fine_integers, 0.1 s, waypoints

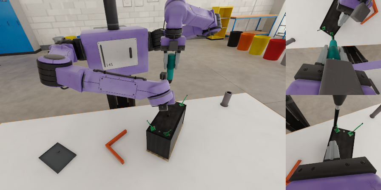R 398 141 957, -54 43 -73, 44 88 19, 0. L 335 193 1110, 1 0 -100, -42 -91 0, 36. Base. Camera 824 -102 1334, -79 25 -56, 33 94 -4
39842,14059,95678,-4788,-23845,-4441,0,33465,19304,110988,30696,-6679,157,3640,0,0,0

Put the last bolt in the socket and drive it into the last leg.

39156,9265,95959,-316,-25210,-5443,41,33424,19320,111072,30631,-6867,73,41,5,-1,-3
